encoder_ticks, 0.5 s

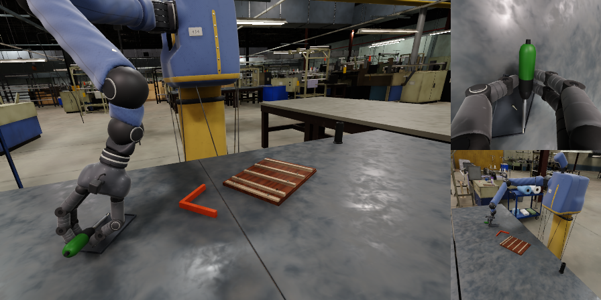R joints 85 37 -124 78 -68 -25 -122, 848 -496 49, 15 -48 -86, -23 -86 45, 23, tips 0 -23 176, 15 22 177, -15 22 177. Torso joints 843. Base. Camera 1343 -292 374, -91 27 -31, 30 95 -6
3014,2464,641,2939,1279,1768,659,23,0,-23,176,15,22,177,-15,22,177,843,0,0,2048

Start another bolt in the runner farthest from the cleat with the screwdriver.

3015,2464,641,2939,1277,1769,659,8,0,2,165,15,3,170,-15,5,171,843,0,0,2048
